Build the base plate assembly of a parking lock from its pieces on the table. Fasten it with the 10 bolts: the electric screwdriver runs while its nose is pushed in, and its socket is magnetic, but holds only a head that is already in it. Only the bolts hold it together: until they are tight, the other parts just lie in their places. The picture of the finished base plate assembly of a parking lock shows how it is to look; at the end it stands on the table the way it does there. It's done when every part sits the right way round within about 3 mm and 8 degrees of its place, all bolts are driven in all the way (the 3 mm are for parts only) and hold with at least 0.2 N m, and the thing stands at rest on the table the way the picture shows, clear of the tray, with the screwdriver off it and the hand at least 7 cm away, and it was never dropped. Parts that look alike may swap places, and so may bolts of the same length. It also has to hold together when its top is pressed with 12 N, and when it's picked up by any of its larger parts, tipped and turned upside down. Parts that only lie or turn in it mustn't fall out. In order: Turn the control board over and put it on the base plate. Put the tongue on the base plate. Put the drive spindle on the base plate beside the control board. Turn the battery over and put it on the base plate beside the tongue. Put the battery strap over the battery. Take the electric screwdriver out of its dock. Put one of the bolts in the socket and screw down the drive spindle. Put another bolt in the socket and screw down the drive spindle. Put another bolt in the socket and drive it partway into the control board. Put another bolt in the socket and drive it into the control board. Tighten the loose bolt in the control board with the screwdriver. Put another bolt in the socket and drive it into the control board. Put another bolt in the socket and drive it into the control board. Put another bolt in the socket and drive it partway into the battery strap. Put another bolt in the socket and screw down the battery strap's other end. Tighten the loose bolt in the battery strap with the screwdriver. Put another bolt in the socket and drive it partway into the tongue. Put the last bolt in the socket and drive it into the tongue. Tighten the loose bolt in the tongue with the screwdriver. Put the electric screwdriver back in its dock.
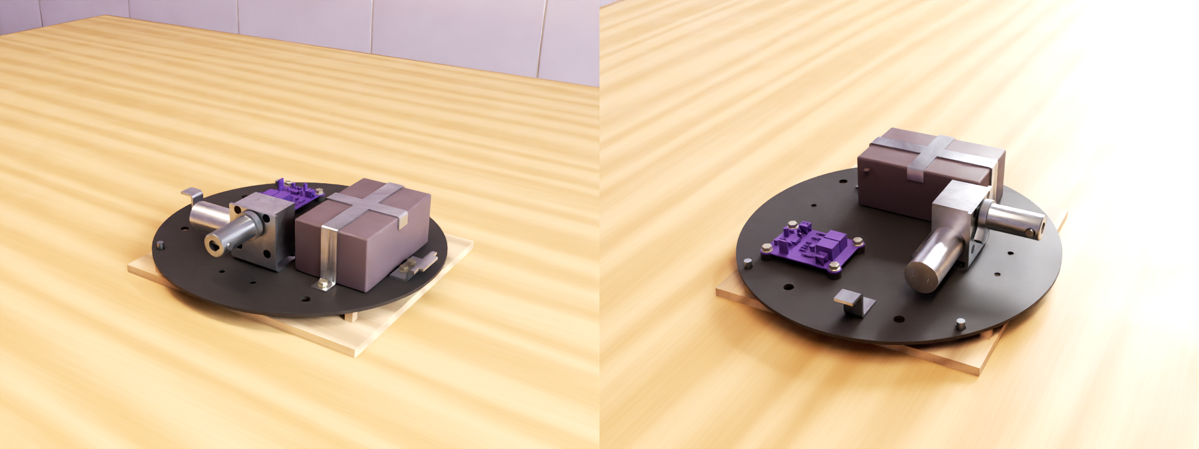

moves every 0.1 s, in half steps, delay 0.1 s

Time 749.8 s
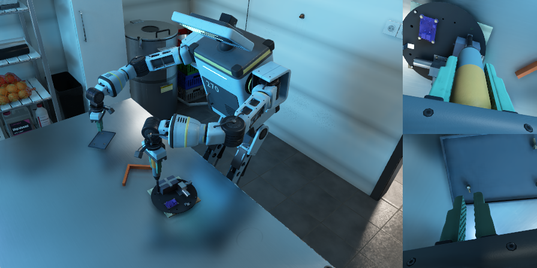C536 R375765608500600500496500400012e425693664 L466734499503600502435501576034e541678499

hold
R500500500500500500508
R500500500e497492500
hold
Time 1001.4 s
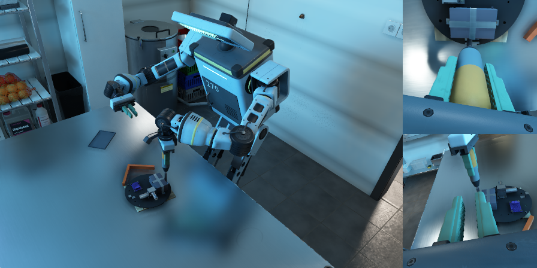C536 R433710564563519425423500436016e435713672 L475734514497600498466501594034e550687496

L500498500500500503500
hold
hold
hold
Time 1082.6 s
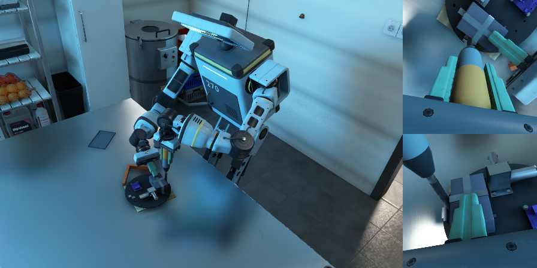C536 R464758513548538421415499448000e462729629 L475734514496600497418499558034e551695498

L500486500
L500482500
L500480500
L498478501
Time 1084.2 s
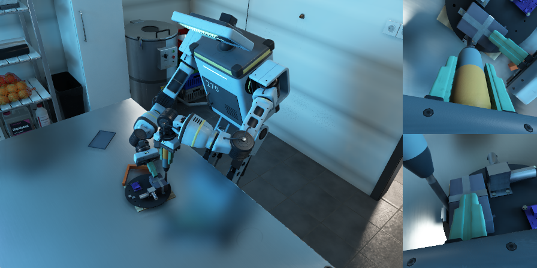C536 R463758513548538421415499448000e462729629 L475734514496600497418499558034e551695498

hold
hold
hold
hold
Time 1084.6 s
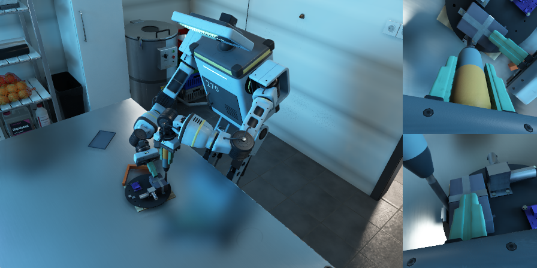C536 R463758513548538421415499448000e462729629 L475734514496600497418499558034e551695498

hold
hold
hold
hold
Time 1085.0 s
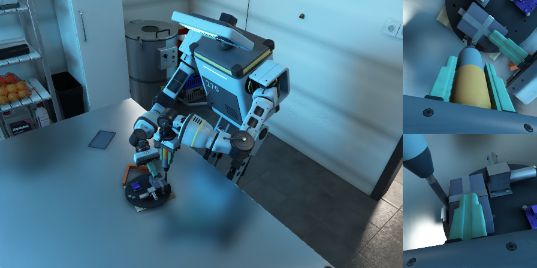C536 R463758513548538421415499448000e462729629 L475734514496600497418499558034e551695498

hold
hold
hold
hold
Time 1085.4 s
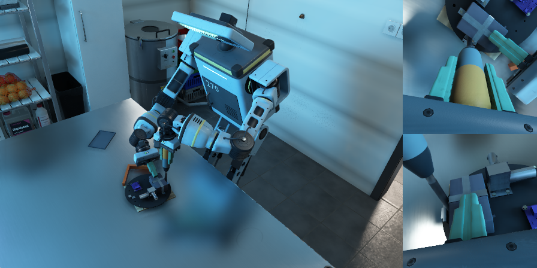C536 R463758513548538421415499448000e462729629 L475734514496600497418499558034e551695498

hold
hold
hold
hold
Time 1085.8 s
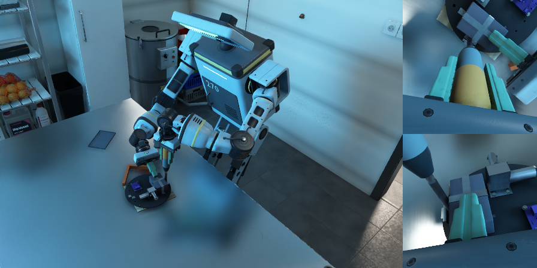C536 R463758513548538421415499448000e462729629 L475734514496600497418499558034e551695498

hold
hold
hold
hold
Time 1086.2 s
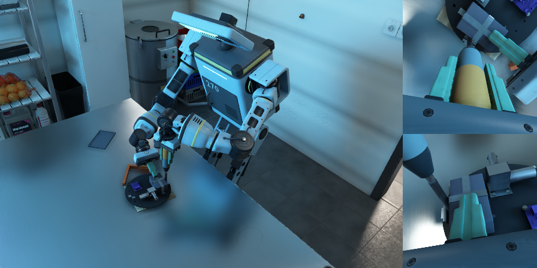C536 R463758513548538421415499448000e462729629 L475734514496600497418499558034e551695498

hold
hold
hold
hold
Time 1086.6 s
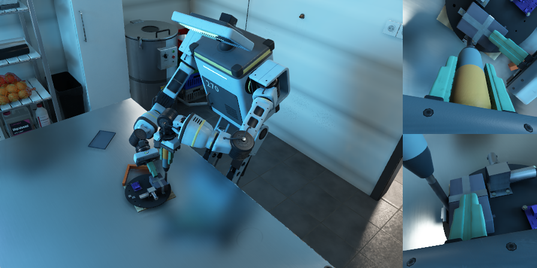C536 R463758513548538421415499448000e462729629 L475734514496600497418499558034e551695498

hold
hold
hold
hold
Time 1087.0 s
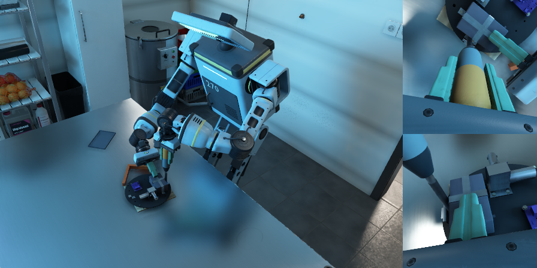C536 R463758513548538421415499448000e462729629 L475734514496600497418499558034e551695498

hold
hold
hold
hold
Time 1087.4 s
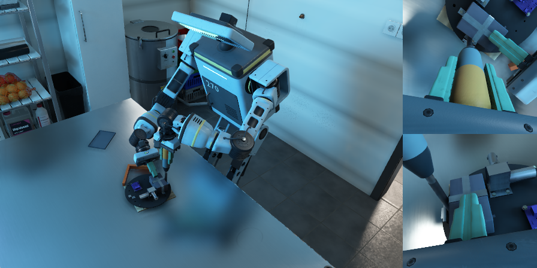C536 R463758513548538421415499448000e462729629 L475734514496600497418499558034e551695498

hold
hold
hold
hold
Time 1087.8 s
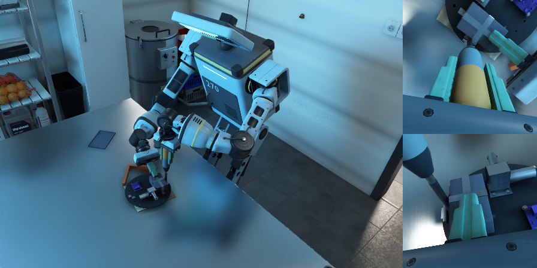C536 R463758513548538421415499448000e462729629 L475734514496600497418499558034e551695498

hold
L497476500
L496478498
L495478496502500499500
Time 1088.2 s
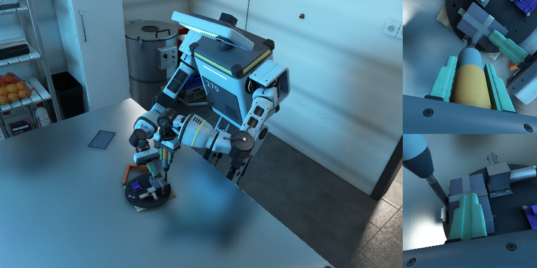C536 R463758513548538421415499448000e462729629 L475734514496600497418499558034e551695498

hold
hold
hold
hold
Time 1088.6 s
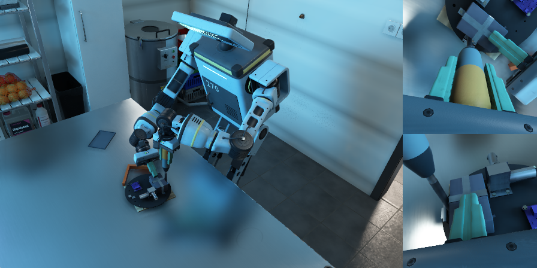C536 R463758513548538421415499448000e462729629 L475734514497600498418499558034e550694498

L497480500
hold
hold
hold
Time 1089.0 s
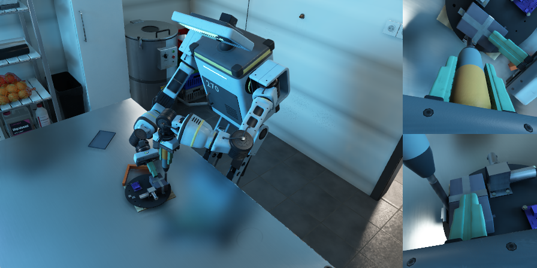C536 R463758513548538421415499448000e462729629 L475734514497600498418499558034e550694498

hold
hold
hold
hold
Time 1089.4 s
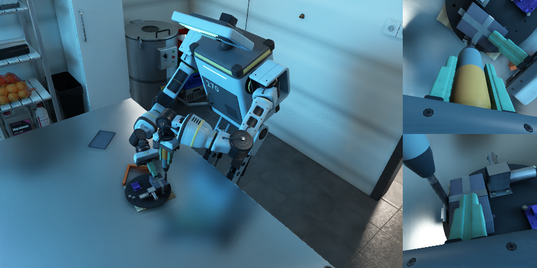C536 R463758513548538421415499448000e462729629 L475734514497600498418499558034e550694498

hold
hold
hold
hold
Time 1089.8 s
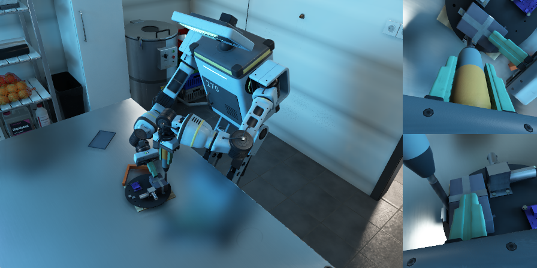C536 R463758513548538421415499448000e462729629 L475734514497600498418499558034e550694498

hold
hold
L496480498500500500500
hold
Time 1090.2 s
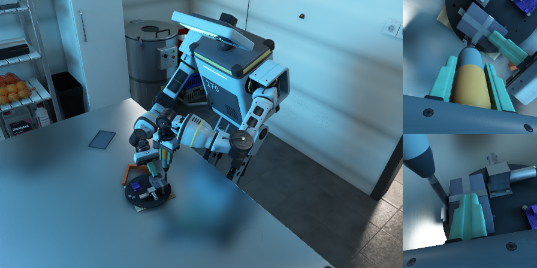C536 R463758513548538421415499448000e462729629 L475734514497600498418499558034e550694498

hold
hold
hold
hold
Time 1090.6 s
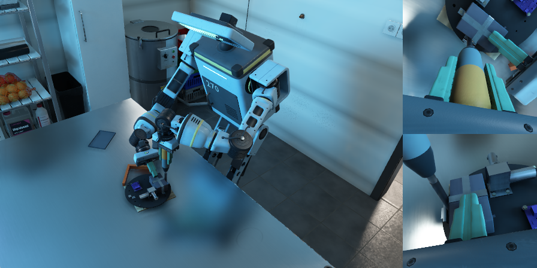C536 R463758513548538421415499448000e462729629 L475734513498600498418500558034e550694498

hold
hold
hold
hold
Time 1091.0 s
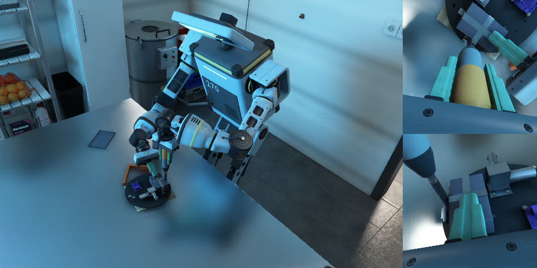C536 R463758513548538421415499448000e462729629 L475734513498600498418500558034e550694498

hold
hold
hold
hold
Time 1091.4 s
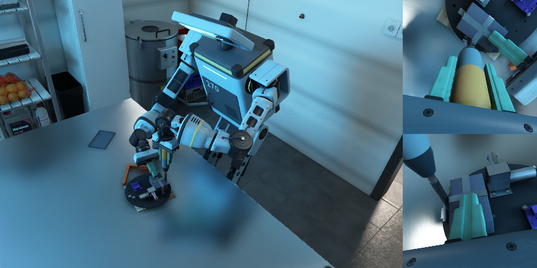C536 R463758513548538421415499448000e462729629 L475734513498600498418500558034e550694498

hold
hold
L496480498501500502500
Le492482496
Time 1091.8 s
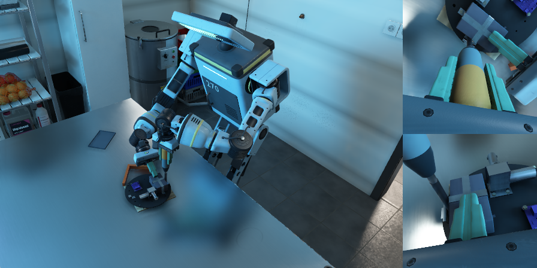C536 R463758513548538421415499448000e462729629 L475734513498600498418500558034e550694498

L496480498500500500500e494476495
Le494472492
Le497478492
hold
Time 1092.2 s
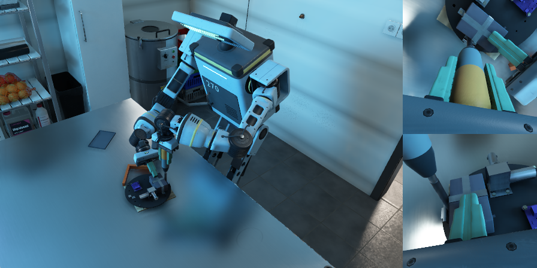C536 R463758513548538421415499448000e462729629 L474734513499600498418500558034e549692498

hold
hold
hold
hold
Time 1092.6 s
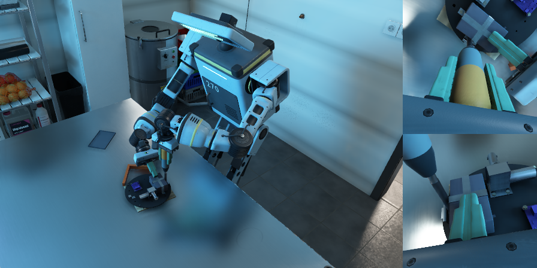C536 R463758513548538421415499448000e462729629 L474734513499600499418500558034e549691497

hold
hold
L497480500
hold
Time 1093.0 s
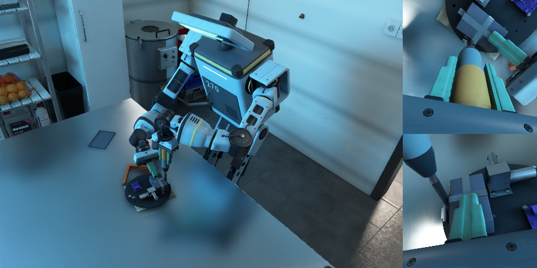C536 R463758513548538421415499448000e462729629 L474734513499600499418500558034e549691497

hold
hold
hold
hold
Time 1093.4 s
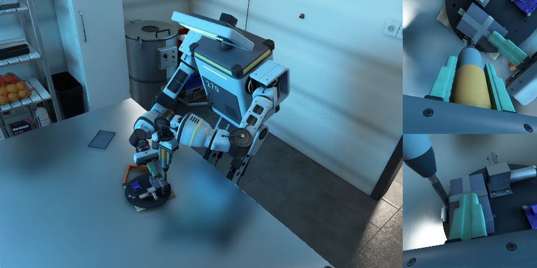C536 R463758513548538421415499448000e462729629 L474734513499600498418500558034e549691497

hold
L496480498502500499500
hold
L496480498
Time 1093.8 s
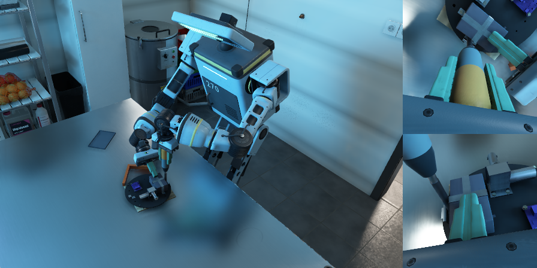C536 R463758513548538421415499448000e462729629 L474734513499600499418500558034e549691498

hold
hold
hold
hold
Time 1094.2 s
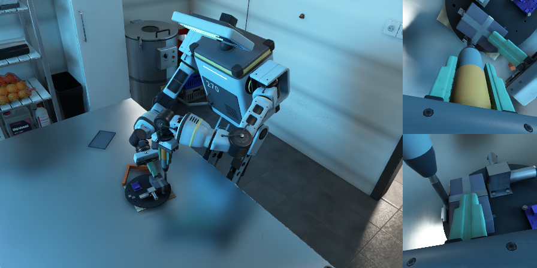C536 R463758513548538421415499448000e462729629 L474734513499600499419500558034e549691498

hold
hold
hold
hold
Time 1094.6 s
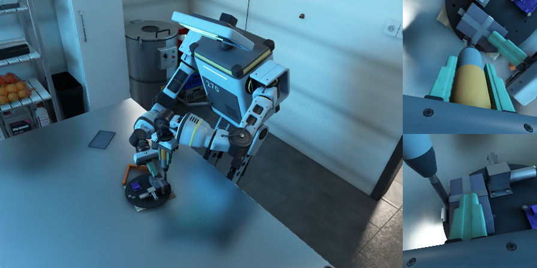C536 R463758513548538421415499448000e462729629 L474734513499600499419500558034e549691498

hold
hold
hold
hold
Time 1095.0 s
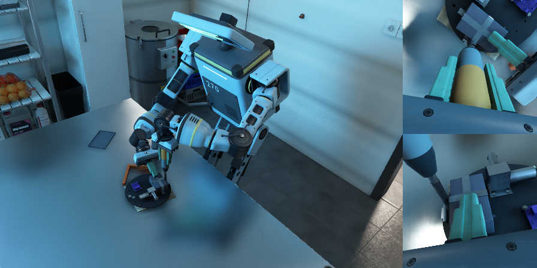C536 R463758513548538421415499448000e462729629 L474734513499600499419500558034e549691498

hold
hold
hold
hold
